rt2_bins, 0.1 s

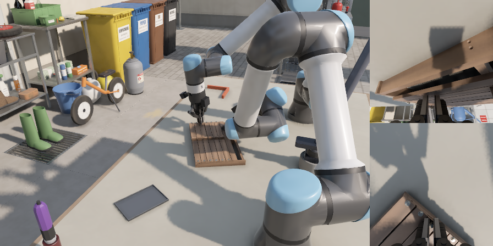R 489 -139 813, -8 -18 -98, -33 -92 19, 5. L 360 -110 811, 71 -20 -68, 26 97 -1, 8. Camera 72 1046 1454, 34 -82 -47, -93 -38 -2

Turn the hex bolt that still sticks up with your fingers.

0 128 128 128 128 128 128 255 128 128 128 128 128 128 230
